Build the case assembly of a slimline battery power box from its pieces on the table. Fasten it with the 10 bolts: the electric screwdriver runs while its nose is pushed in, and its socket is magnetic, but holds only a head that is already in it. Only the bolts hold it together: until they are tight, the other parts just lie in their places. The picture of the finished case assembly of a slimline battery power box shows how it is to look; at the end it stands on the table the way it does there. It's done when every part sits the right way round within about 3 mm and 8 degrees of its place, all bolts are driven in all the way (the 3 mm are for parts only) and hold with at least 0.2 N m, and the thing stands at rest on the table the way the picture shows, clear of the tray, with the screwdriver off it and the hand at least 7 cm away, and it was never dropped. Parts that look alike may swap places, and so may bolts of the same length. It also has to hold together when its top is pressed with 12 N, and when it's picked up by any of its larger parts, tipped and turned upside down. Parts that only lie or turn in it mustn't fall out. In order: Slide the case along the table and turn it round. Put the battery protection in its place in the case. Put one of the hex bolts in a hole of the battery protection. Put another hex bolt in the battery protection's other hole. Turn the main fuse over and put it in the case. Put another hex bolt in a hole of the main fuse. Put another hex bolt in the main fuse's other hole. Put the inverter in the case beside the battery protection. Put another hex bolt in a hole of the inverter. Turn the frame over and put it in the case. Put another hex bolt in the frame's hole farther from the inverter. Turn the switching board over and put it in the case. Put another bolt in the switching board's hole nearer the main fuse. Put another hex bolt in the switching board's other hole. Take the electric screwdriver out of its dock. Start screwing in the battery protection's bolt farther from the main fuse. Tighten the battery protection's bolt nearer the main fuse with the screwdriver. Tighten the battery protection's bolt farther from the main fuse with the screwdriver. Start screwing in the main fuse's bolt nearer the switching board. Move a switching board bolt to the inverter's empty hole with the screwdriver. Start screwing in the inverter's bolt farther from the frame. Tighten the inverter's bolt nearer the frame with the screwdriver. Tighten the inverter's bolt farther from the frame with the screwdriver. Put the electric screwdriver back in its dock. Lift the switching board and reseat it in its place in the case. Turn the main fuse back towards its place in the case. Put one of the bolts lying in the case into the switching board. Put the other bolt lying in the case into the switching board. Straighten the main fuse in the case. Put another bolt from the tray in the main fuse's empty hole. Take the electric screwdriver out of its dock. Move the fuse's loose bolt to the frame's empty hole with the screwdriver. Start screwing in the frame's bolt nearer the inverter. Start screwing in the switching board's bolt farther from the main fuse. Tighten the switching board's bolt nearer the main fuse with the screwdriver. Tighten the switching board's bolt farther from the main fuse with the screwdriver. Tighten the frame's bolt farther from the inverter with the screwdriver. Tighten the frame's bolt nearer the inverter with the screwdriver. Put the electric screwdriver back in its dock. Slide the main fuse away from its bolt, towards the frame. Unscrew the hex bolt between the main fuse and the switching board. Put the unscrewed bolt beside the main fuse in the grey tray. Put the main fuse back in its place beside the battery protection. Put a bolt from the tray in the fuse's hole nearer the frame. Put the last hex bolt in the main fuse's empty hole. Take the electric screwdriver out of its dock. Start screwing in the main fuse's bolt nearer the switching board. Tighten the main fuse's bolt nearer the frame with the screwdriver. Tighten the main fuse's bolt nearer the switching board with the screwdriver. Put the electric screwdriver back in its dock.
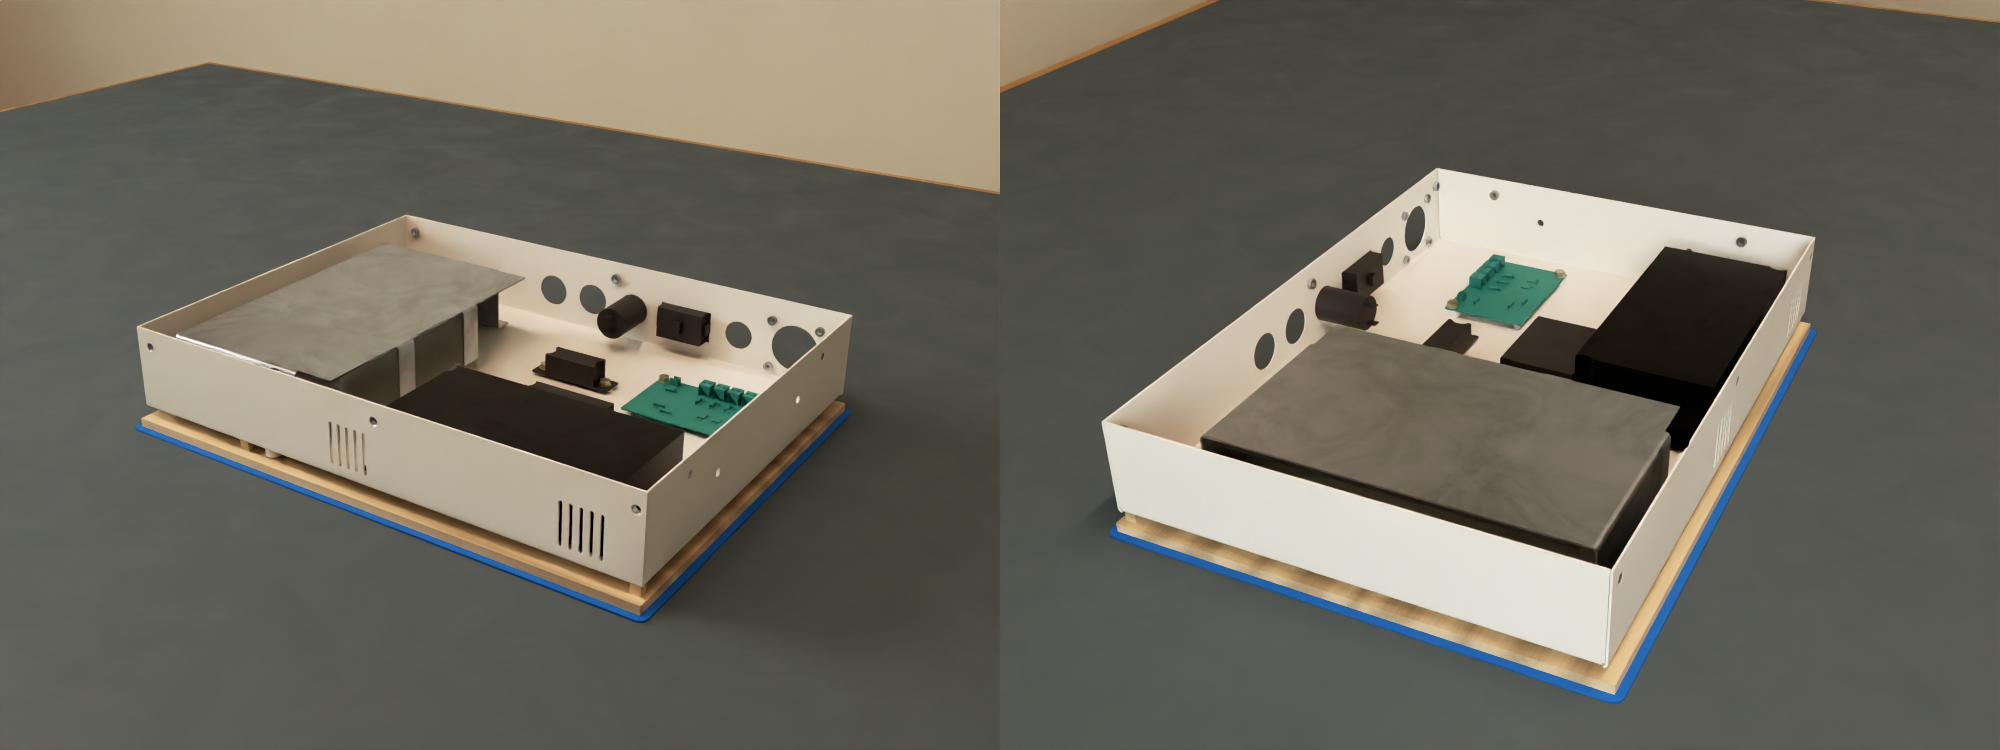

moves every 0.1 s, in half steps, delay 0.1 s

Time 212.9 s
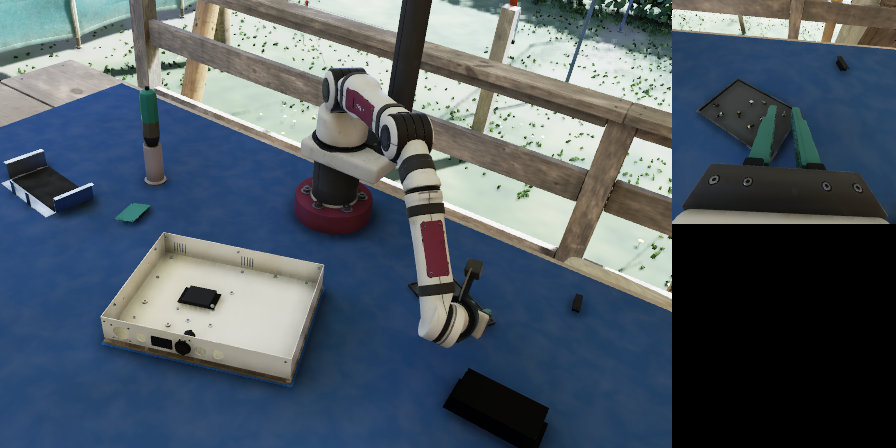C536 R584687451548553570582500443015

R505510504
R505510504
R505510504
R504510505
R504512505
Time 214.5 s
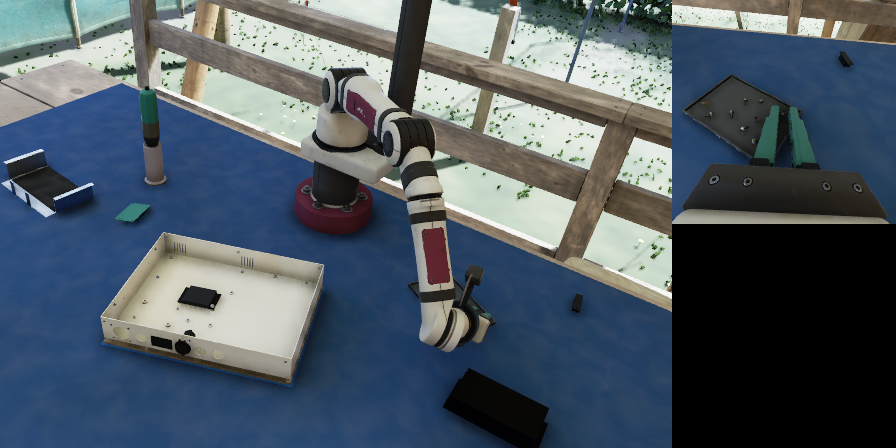C536 R586692453549553569582500442014

hold
hold
hold
hold
R500500500500500500486
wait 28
R498494499
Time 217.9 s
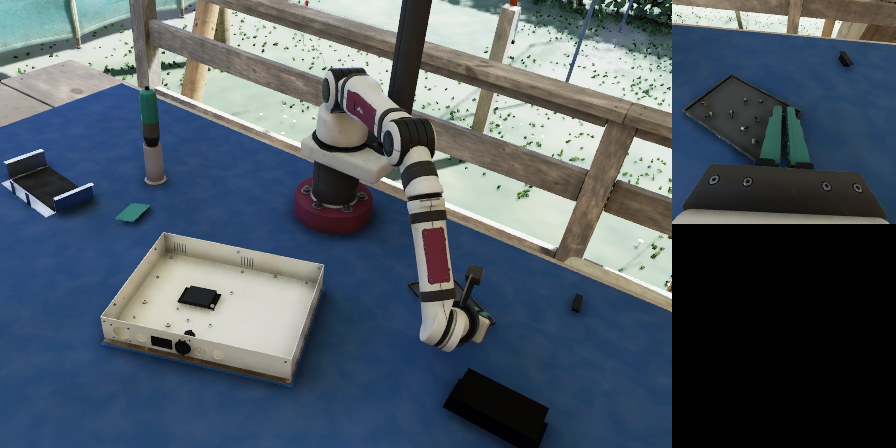C536 R586691453549553569582500442006

R498482499
R492472494497498498500
R476472482489496492500
R457476471479494485500
R438476460471490479500
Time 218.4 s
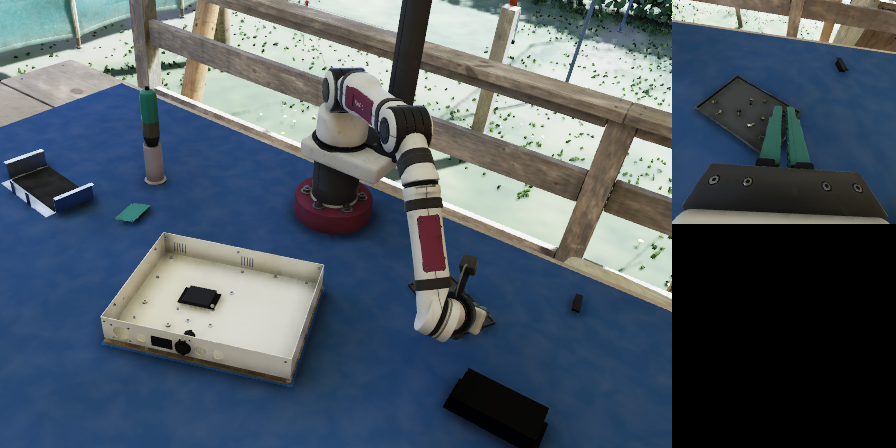C536 R582686451551555566582492444006

R424476455465486477500
R415478458459484478500
R410478464458484479500
R408480467460484481500
R407482472460482483500
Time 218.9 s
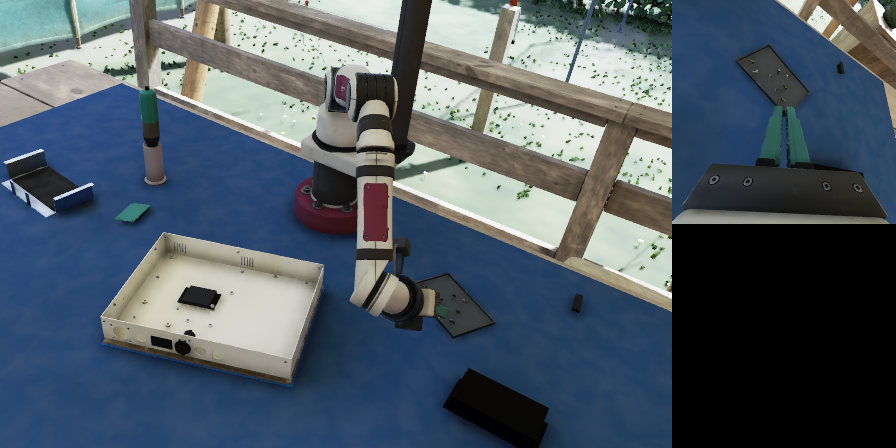C536 R561680440557564552582457463006

R406482476458480487500
R404482479458478489500
R402480485458478489500
R401480493459478492500
R402482498459476495500
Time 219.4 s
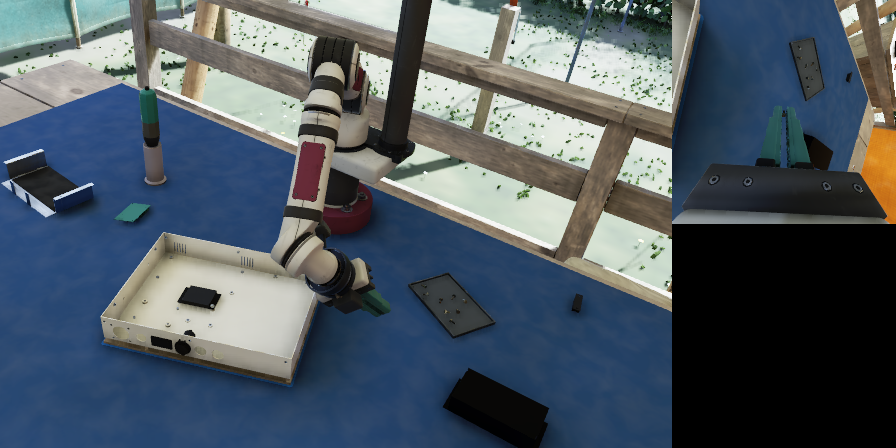C536 R535674435558574535579438498006

R400488504460474498500
R401498510460474501500
R404506517462472502500
R404512519462470505500
R405514522463470507500
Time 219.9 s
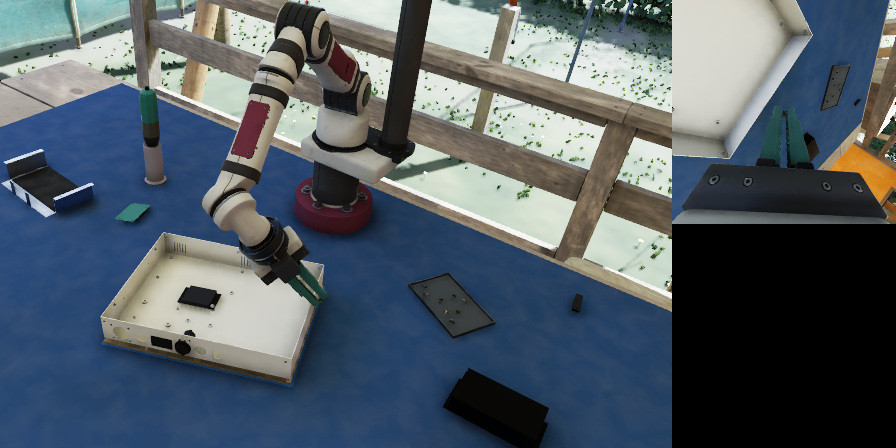C536 R508673437554582519572444540006

R402516525464470509500
R402516530467470511500
R404516537468468514500
R407518543469466515500
R410518546471466516500
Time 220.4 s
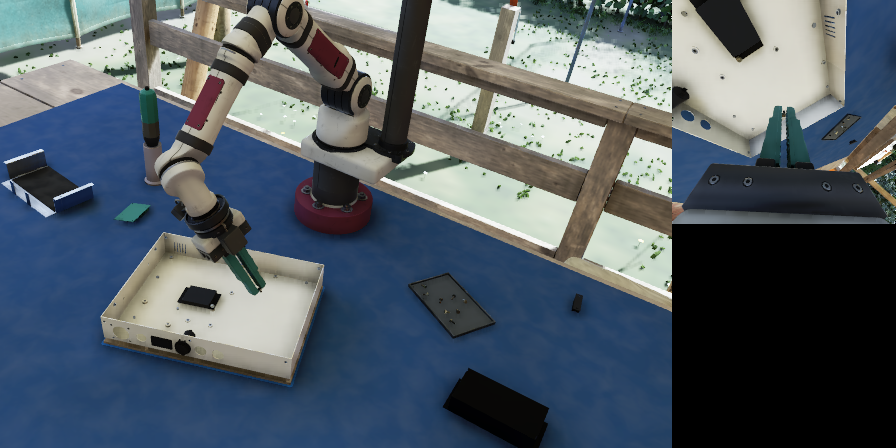C536 R483677445544590504559467574006

R414516551473466517500
R419514557477466518500
R426514558480466518500
R440512553485470517500
R458514541489478515500
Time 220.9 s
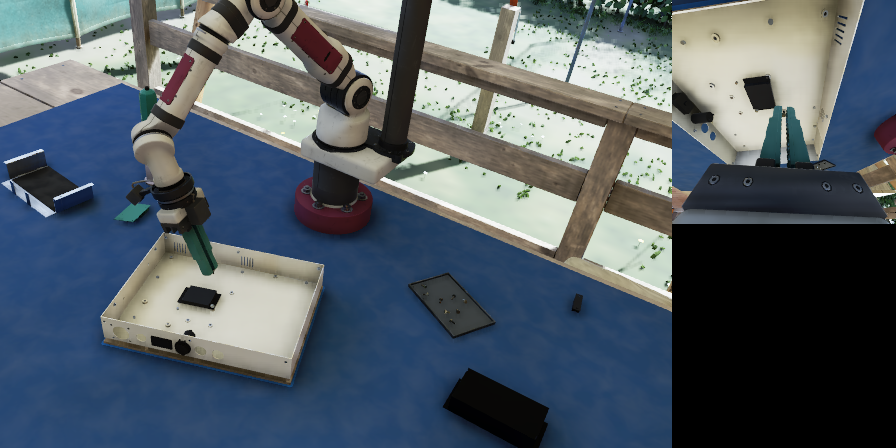C536 R461681460532595494536494593006

R477518525494488508500
R490518510499494504500
R498510503500498503500
hold
hold
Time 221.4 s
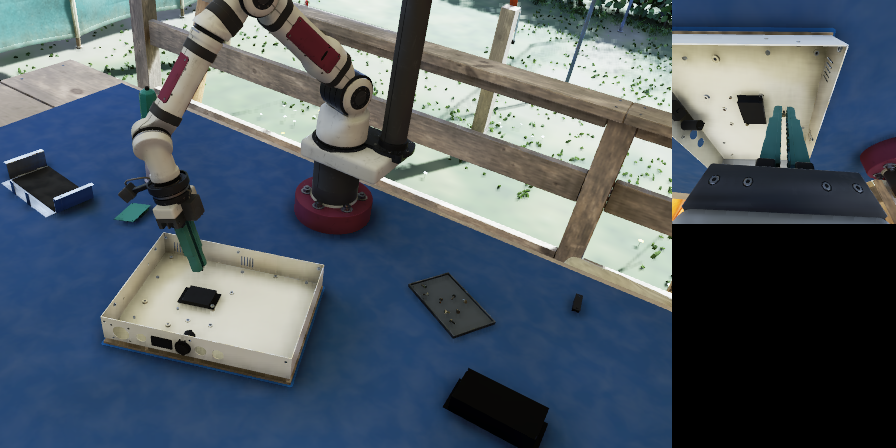C536 R457684464527596493528499596006

hold
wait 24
R495500494
R489502485
R486502478
R483502475
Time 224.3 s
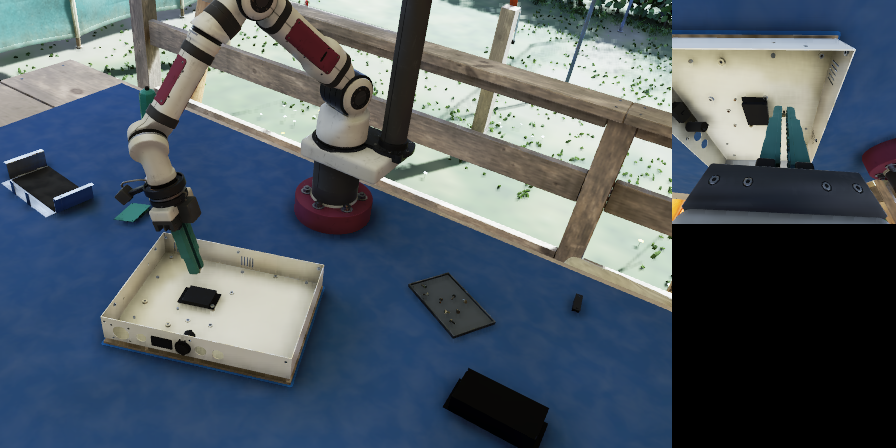C536 R455685462527596494528498596006

R484504474
R484506474
R486508478
R491510486
R496510492
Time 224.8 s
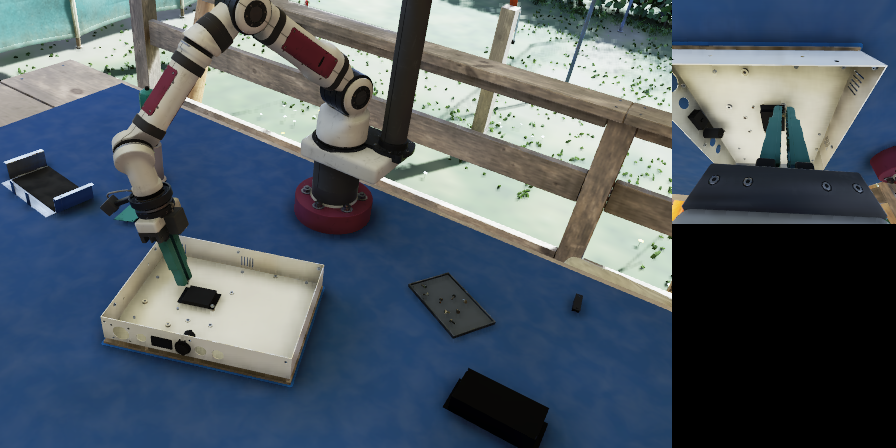C536 R452686456527596494528498596006

hold
hold
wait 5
R500502500
R500504503
R500506503
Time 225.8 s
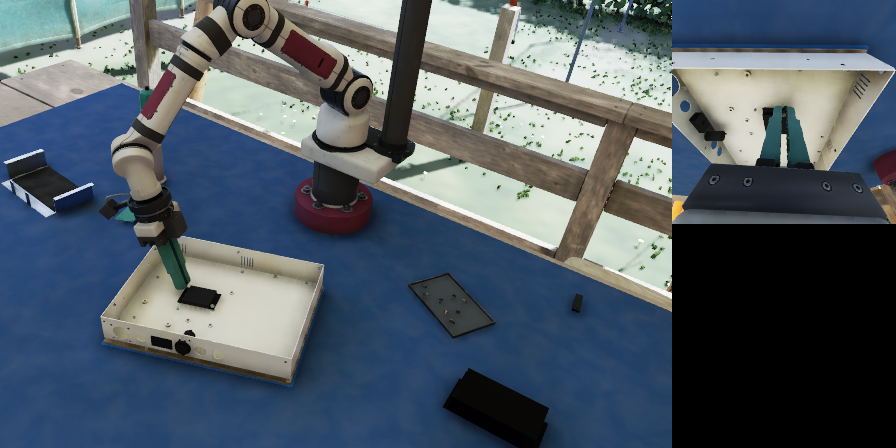C536 R451688455527596493528499596006

hold
R500504500
R500504500
R500506500
hold
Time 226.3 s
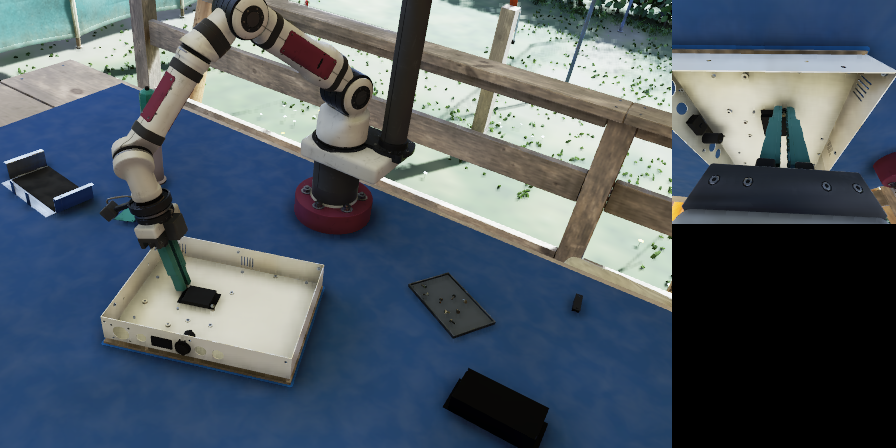C536 R451689456527596493528499596006

R500504500
R500504500
R500500500
hold
hold
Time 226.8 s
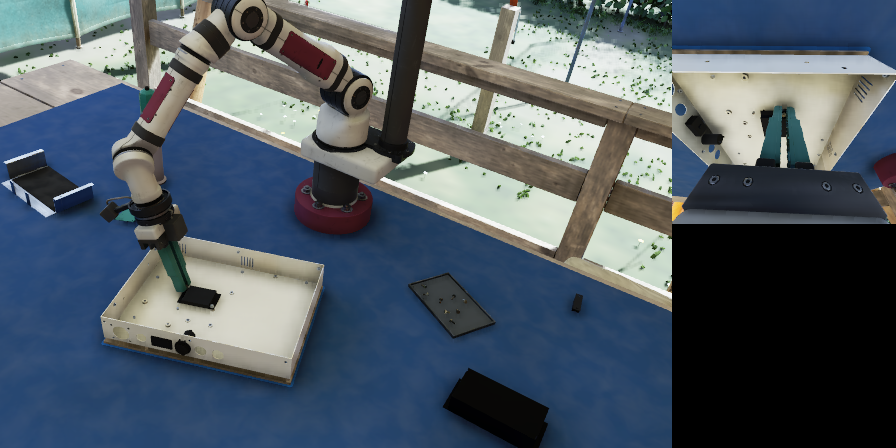C536 R451689456527596493528499596006

hold
hold
hold
hold
hold
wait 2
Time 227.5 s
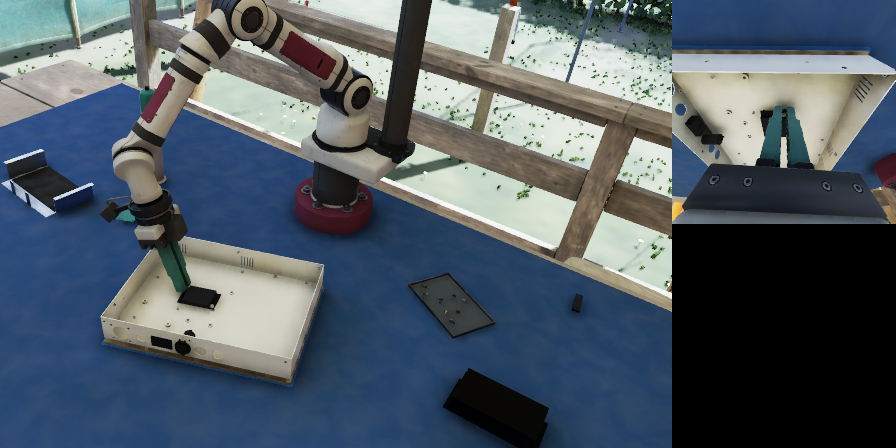C536 R451689456527596493528499596006

R502502501
R503504502
hold
hold
hold
hold
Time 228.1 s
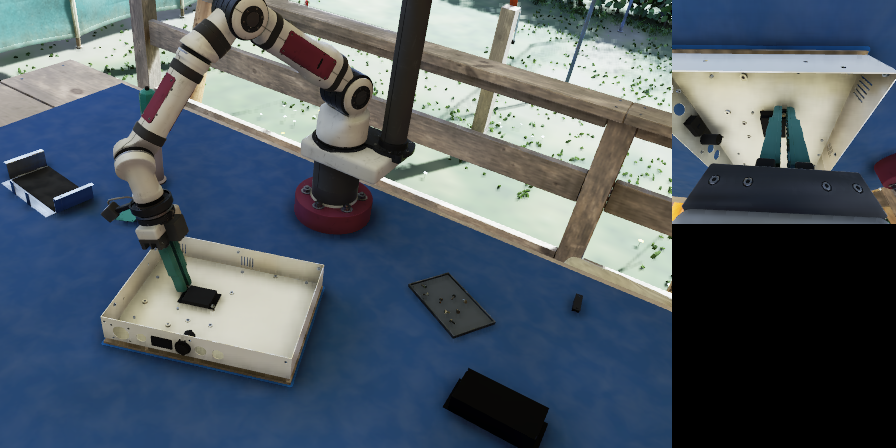C536 R452689456527596493528499596006

hold
hold
hold
hold
hold
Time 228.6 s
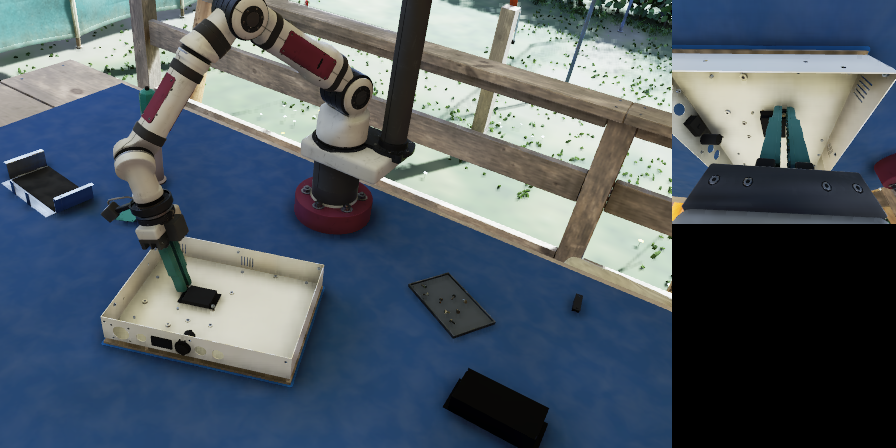C536 R452689456527596493528499596006

R500502500
hold
hold
hold
R499502502500500500514
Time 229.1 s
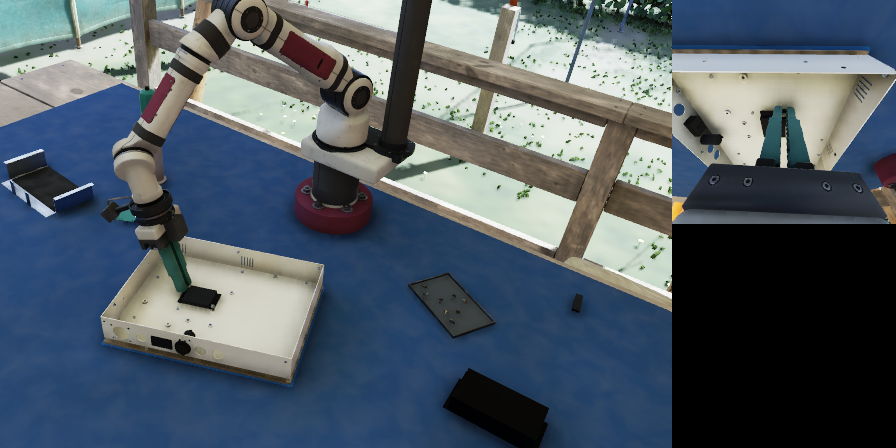C536 R452689456527596493528499596006

R499502502500500500504
hold
hold
hold
hold
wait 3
